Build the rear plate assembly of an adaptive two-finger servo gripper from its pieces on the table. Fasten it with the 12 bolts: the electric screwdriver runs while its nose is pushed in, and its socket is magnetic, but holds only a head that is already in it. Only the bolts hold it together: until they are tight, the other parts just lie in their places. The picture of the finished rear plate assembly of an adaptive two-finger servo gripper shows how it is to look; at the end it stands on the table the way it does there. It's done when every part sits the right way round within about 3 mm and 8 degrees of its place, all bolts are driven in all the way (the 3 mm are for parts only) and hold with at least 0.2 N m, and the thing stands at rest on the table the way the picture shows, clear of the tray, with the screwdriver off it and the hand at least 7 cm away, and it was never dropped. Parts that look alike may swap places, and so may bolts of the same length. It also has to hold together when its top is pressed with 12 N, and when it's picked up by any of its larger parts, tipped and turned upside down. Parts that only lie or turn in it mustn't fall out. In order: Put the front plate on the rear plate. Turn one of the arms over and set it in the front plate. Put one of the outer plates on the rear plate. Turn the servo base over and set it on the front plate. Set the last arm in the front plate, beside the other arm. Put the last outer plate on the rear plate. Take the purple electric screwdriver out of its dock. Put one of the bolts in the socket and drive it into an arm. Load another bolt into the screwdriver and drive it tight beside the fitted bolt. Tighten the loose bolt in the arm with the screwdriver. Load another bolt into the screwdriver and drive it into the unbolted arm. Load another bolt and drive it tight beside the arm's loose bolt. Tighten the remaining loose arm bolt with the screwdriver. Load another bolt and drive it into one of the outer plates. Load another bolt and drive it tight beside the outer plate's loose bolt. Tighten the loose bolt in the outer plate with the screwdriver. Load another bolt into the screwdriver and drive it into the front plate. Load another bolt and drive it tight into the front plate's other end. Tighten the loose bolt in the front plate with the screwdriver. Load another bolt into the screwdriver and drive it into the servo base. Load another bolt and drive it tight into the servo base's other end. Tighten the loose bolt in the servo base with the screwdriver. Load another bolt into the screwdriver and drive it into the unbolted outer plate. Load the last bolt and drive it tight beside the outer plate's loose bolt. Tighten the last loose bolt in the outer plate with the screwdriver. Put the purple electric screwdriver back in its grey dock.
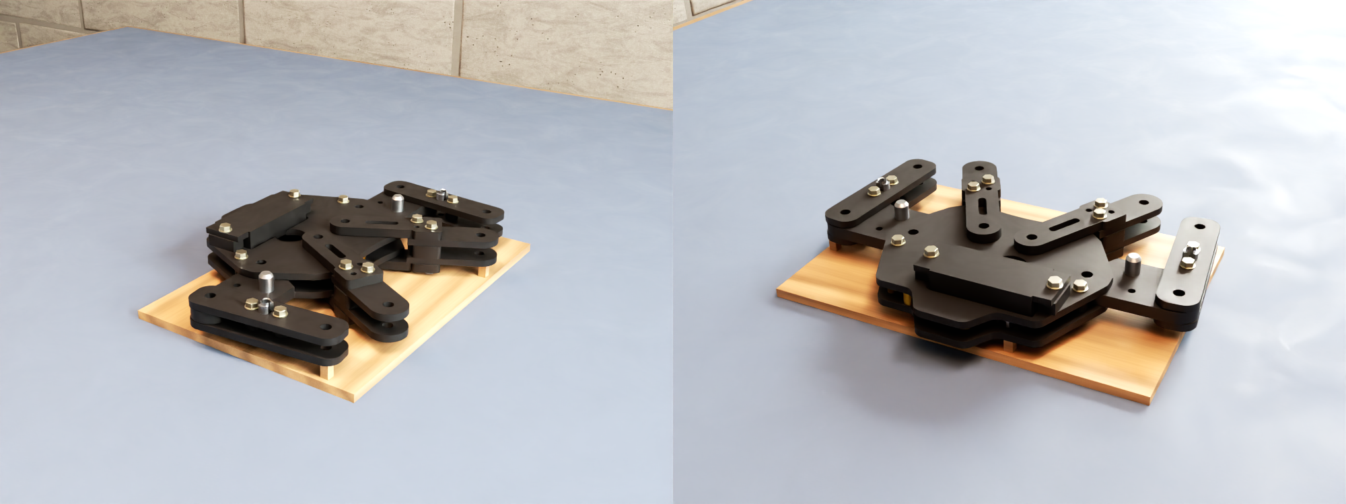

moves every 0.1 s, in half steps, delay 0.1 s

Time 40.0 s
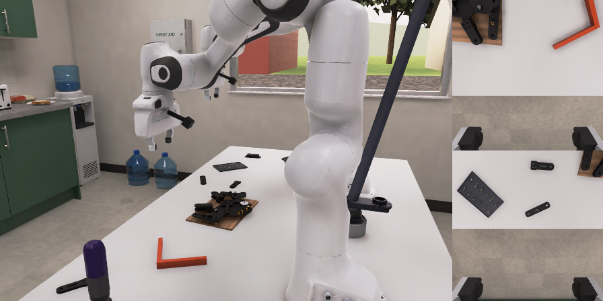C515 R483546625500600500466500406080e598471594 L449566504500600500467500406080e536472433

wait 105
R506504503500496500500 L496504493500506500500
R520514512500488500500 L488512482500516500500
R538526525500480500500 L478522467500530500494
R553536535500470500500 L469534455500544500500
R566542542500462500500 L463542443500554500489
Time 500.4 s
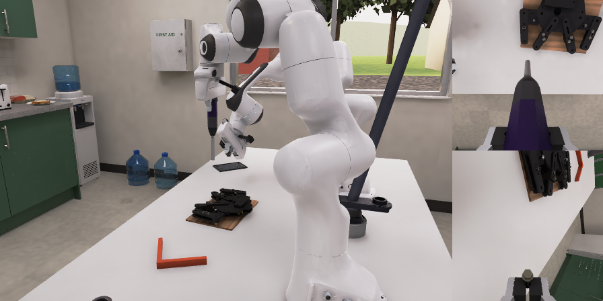C515 R498606619473557423450423460003e596494647 L485549570499600501467500406034e529482458

R492498459462530459500 L500498500
R494498460461528457500
R494498458460524455500
R492498459460522455500
R493498456459520454500 L501498506
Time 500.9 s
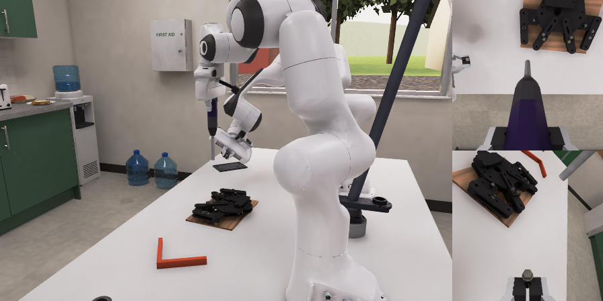C515 R496606608469539413417445505003e592498650 L485549570499600501467500406034e529482458

R491498453461518453500e483526516 L508498523
R489498449463516456500 L514498538
R485496447470512464500 L516498546
R486496448477508474500 L513498545
R488496456487504484500 L514500538
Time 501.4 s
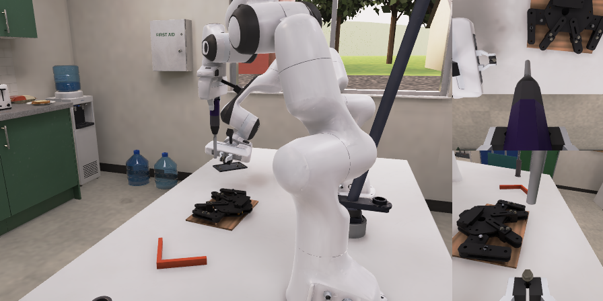C515 R493605595467521408406490532003e587504653 L487549577499600501467500406034e527486464

R488498465494502492500 L512500530
R490498473496500497500 L507498521
R494498480 L506498515
R496498488 L506496511
R498500492 L505498509
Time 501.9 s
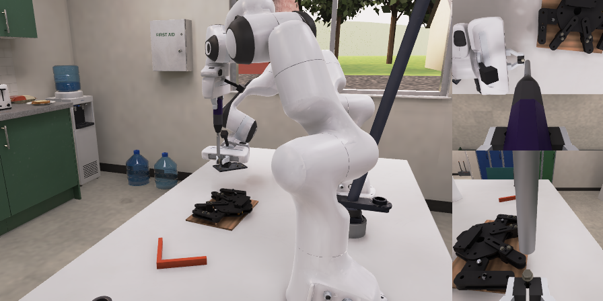C515 R490605586467517407406500534003e583507653 L490549584499600501467500406034e526490469

hold
hold
hold
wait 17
L500502500
L499510498
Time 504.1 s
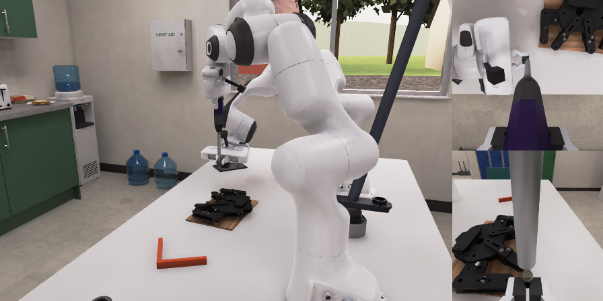C515 R490605585467517407406500534003e582507653 L490549586499600501467500406034e526491470

L499514498
R500498500 L497510499
L498506501
L499506498
L500506500
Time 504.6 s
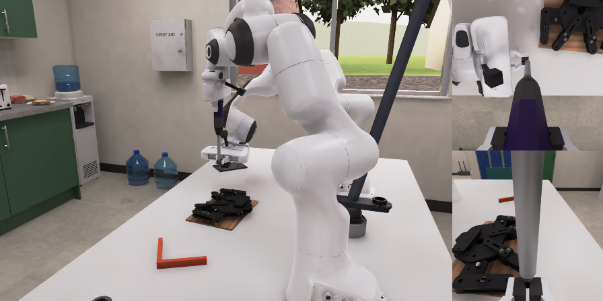C515 R490604585467517407406500534003e583507653 L490552585499600501467500406034e525491470

L500506500
L500508500
L499510498
L499510498
L498510501
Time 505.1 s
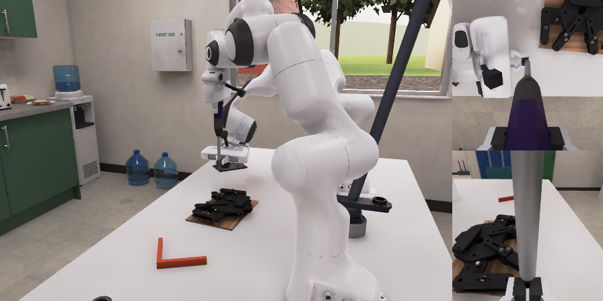C515 R490605586467517407406500534003e582507653 L490553585499600501467501406034e525491470

L500510500
hold
hold
L500506500
hold
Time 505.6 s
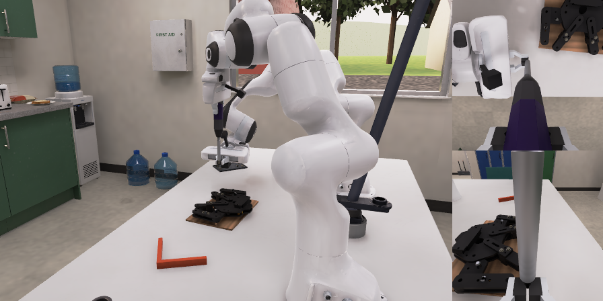C515 R490605585467517407406500534002e582507653 L490554585499600501467501406034e525491470

hold
hold
hold
hold
R500496500500500500500
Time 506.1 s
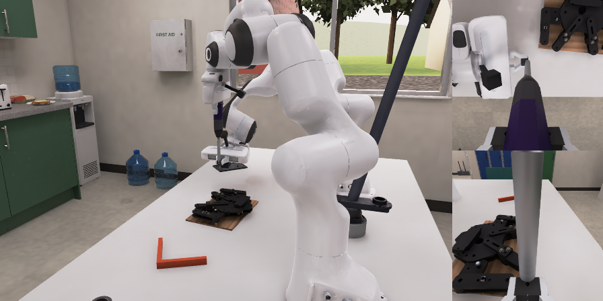C515 R490605586467517407406500534000e582507653 L490554585499600501467500406034e525491470

hold
hold
R499498498
hold
hold
